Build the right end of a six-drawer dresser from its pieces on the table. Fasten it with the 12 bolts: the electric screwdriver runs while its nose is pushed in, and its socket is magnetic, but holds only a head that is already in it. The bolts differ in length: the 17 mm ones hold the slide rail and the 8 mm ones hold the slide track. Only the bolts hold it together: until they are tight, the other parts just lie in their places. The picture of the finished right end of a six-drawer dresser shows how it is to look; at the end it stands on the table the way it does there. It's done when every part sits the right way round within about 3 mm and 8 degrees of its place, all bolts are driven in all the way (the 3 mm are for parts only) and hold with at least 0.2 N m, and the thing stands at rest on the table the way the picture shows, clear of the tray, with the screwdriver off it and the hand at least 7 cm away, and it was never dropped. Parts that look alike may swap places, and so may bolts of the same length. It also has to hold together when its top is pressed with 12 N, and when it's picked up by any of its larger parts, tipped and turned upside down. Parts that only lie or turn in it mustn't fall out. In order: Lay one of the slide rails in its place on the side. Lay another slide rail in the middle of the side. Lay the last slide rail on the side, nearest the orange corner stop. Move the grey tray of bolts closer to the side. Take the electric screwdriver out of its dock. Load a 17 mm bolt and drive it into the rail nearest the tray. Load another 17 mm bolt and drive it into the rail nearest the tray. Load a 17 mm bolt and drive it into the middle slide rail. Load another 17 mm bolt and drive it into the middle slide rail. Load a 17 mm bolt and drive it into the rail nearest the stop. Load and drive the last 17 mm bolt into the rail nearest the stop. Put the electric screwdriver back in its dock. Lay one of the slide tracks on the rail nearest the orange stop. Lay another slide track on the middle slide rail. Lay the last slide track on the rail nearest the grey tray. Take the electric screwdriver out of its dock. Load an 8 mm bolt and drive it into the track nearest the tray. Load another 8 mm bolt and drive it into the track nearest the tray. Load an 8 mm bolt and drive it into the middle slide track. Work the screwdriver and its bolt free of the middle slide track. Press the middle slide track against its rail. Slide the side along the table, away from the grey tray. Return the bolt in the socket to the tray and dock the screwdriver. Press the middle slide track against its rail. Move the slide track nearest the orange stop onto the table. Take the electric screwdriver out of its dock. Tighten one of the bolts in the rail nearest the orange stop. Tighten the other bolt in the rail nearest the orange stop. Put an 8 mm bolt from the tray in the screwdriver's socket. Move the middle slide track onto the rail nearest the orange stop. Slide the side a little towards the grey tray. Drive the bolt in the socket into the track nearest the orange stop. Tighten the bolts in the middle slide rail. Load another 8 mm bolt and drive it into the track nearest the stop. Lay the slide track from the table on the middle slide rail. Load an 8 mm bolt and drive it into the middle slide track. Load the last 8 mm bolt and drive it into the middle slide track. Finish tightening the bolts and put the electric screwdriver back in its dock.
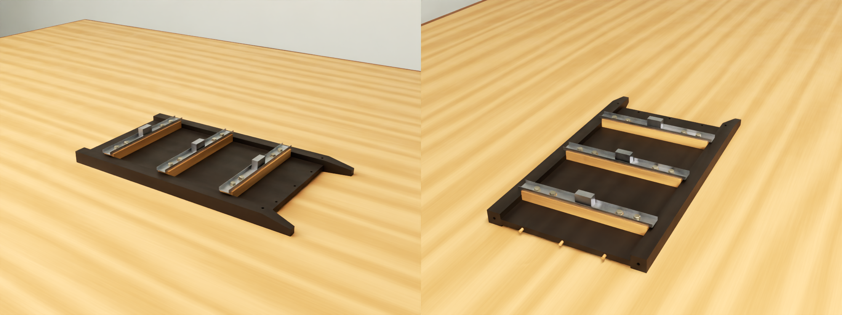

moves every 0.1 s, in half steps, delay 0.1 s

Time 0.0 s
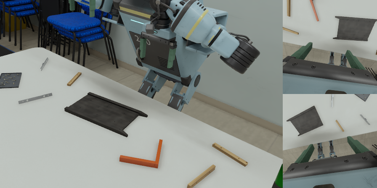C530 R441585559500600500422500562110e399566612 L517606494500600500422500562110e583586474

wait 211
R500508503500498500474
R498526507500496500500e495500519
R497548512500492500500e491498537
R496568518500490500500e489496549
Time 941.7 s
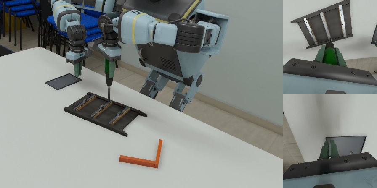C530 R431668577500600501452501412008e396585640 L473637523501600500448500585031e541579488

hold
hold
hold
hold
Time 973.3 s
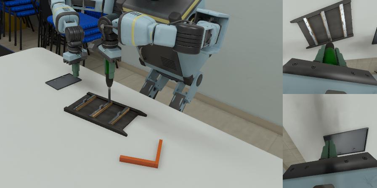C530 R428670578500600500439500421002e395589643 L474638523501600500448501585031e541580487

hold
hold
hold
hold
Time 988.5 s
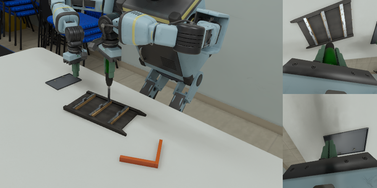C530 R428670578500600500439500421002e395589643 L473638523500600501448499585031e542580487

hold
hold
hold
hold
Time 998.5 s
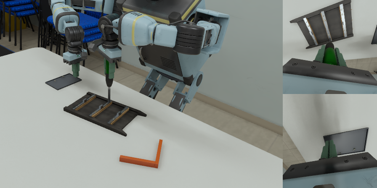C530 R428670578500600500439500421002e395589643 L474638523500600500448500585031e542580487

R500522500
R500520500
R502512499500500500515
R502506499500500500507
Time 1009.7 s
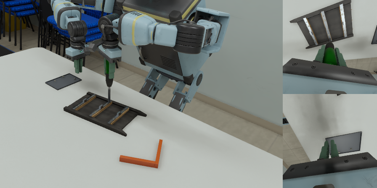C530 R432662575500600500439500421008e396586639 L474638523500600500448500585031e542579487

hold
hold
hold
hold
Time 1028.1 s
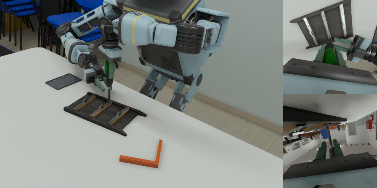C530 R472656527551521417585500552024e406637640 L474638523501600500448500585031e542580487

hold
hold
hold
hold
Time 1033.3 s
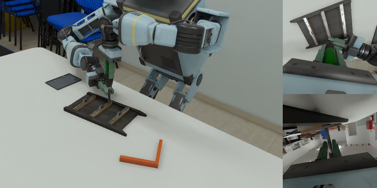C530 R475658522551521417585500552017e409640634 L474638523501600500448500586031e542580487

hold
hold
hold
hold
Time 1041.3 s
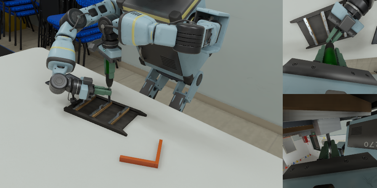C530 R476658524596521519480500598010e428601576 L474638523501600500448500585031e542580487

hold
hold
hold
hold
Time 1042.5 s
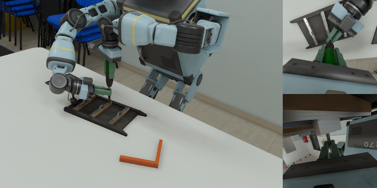C530 R476658524596521519480500598010e428601576 L474638523501600500448500585031e542580487

hold
hold
hold
hold
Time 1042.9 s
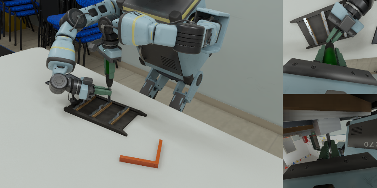C530 R476658524596521519480500598010e428601575 L474638523501600500448500585031e542580487

hold
hold
hold
hold
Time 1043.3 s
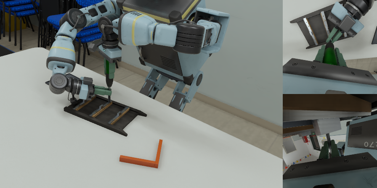C530 R476658524596521519480500598010e428601575 L474638523501600500448500585031e542580487

hold
hold
hold
hold
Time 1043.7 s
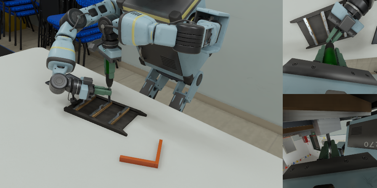C530 R476658524596521519480500598010e428601576 L474638523501600500448500585031e542580487

hold
hold
hold
hold
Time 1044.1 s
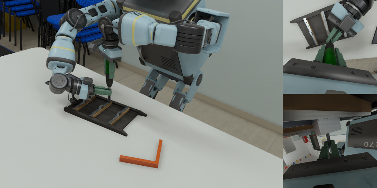C530 R476658524596521519480500598010e428601575 L474638523501600500448500585031e542580487

hold
hold
hold
hold
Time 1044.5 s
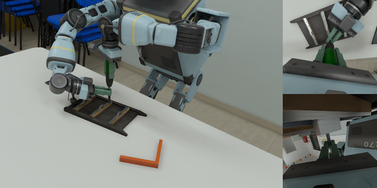C530 R476658524596521519480500598010e428601576 L474638523501600500448500585031e542580487

hold
hold
R502500499500500500514
R502500499500500500507
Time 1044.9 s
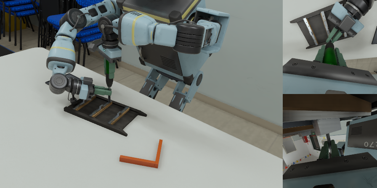C530 R476658524596521519480500598011e428601576 L474638523501600500448500585031e542580487

hold
L497500500
hold
hold
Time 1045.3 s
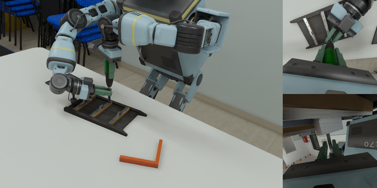C530 R476657524596521519480500598017e428601575 L474638523501600500448500585031e541580487

R500500500500504500500
R502500499500518500500
R502500499500532500500
R499498498500536500500
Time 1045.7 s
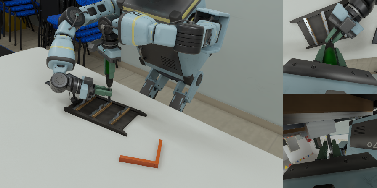C530 R477658523597521511489500599017e426599577 L474638523501600500448500585031e541580487

R499498498500536500500
R498500497500536500500
R498500497500536500500
R498500497500536500500
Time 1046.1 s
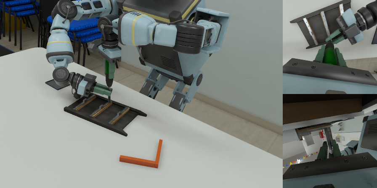C530 R476658523597521484516500599017e416594586 L474638523501600500448500585031e541580487

R500500497498536501500
R500500497500538500500
R498500497500536500500
R496500498500536500500
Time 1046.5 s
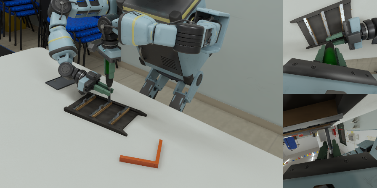C530 R476657522589521458543500591017e408593597 L473638523501600500448500585031e541580487

R499500498500536500500
R499500498500536500500
R499500498499536498500
R497500500499534498500
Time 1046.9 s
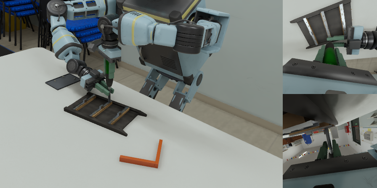C530 R476657522574521437565500576017e402601609 L474638523501600500448500585031e541580487

R497500500500530500500
R500498497500524500500
R500500500500520500500
R500500500500518500500
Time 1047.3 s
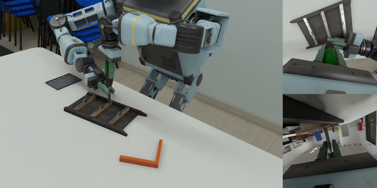C530 R476657522560521423579500562017e402623625 L473638523501600500448500585031e541580487

R497500500500518500500e557612557
R493500501500514500500
R494502502500508500500
hold
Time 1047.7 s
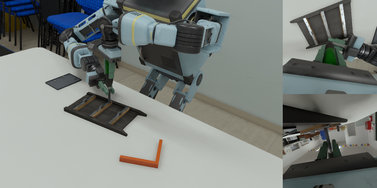C530 R475657522552522417585500553017e411643636 L474638523501600500448500585031e541579487

R502500499499500498483
hold
hold
hold
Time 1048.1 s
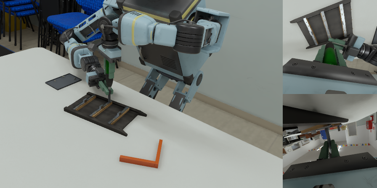C530 R475658522551521417585499552010e412644636 L474638523501600500448500586031e541579487

R503500500498500501500
hold
hold
R506498501498496501500
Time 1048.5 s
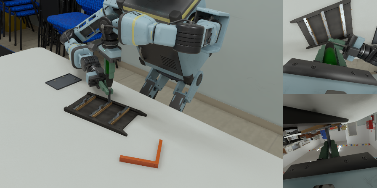C530 R475658522551521417585499552010e412645637 L474638523501600500448500586031e541579487

R508498501498490501500
R506498501498486501500
R516496500497484500500
R520494500497484500500
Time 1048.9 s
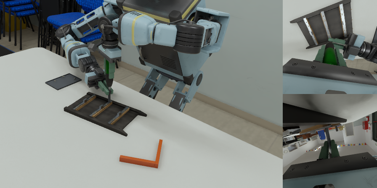C530 R475658522556521420582499557010e408638633 L474638523501600500448500586031e541579487

R510498500498486501500 L497500500
R504498499500484503500e474372421
R502500499500480503500
R499500498501476504500
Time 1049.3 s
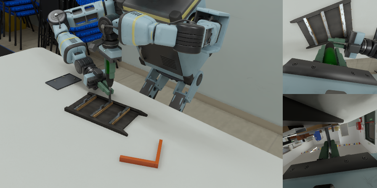C530 R476658522564520426576499565009e401616621 L474638523501600500448500586031e542579487

R500500497499472506500
R502500499498468504500
R502502499498464504500
R502502499498464504500
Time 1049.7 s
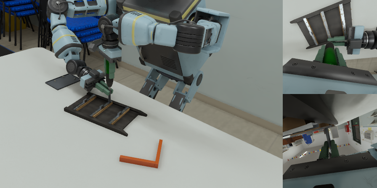C530 R476658522579520442560499580010e403596606 L474638523501600500448500586031e541580487

R502502499498464504500
R502502499498464501500
R502502499498464501500
R502502499497464502500
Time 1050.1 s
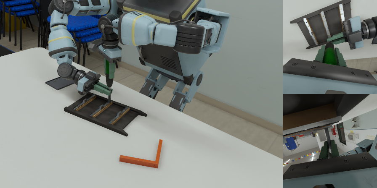C530 R476658523592520466535499593009e411590593 L474638523501600500448500586031e541580487

R503502500497464502500
R503500500497464502500
R503500500498466501500
R503500500498466501500
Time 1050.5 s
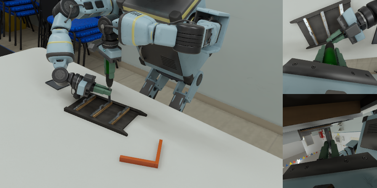C530 R476658523597520491509500600010e418591584 L474638523501600500448500586031e541580487

R503500500498464501500
R501502502498464501500
R503502500497474500500
R502500499497488500500
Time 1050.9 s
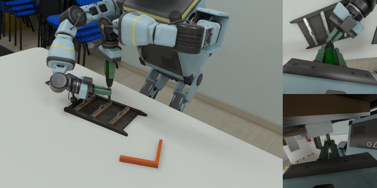C530 R476658524596521517483500599010e428597575 L474638523501600500448500586031e541580487

hold
hold
hold
hold
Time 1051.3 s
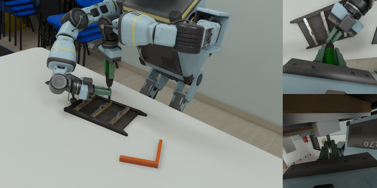C530 R476658524596521519480500598010e430599574 L474638523501600500448500585031e541580487

hold
hold
hold
hold
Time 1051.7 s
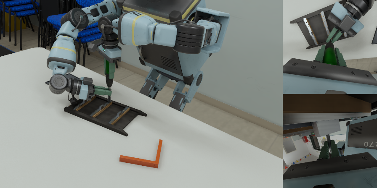C530 R476658524596521519480500598010e430599574 L474638523501600500448500585031e541580487

hold
hold
hold
hold
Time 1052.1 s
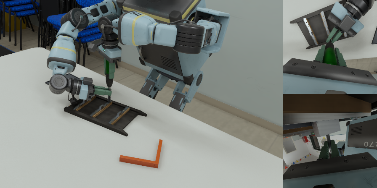C530 R476658524596521519480500598010e430599574 L474638523501600500448500585031e541580487

hold
hold
hold
hold
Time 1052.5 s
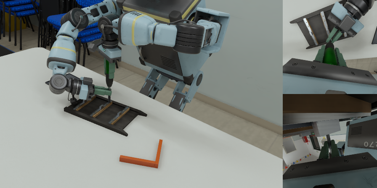C530 R476658524596521519480500598010e430599574 L474638523501600500448500585031e541580487

hold
hold
hold
hold
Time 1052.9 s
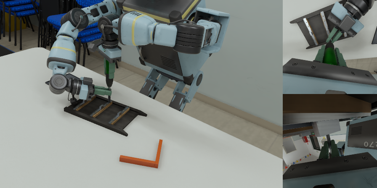C530 R476658524596521519480500598010e430599574 L474638523501600500448500585031e541580487

hold
hold
hold
hold
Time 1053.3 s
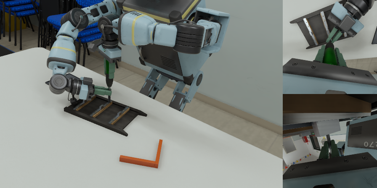C530 R476658524596521519480500598010e430599574 L474638523501600500448500585031e541580487

hold
R502500499498500501514
R502500499500500500507
L498498501
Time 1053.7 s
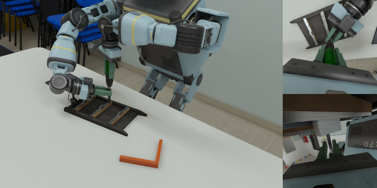C530 R476658524596521519480500598023e430599574 L474638523501600500448500585031e541580487

R500502500
R500500500498502501500
R500500500498512501500
R499498498500526500500
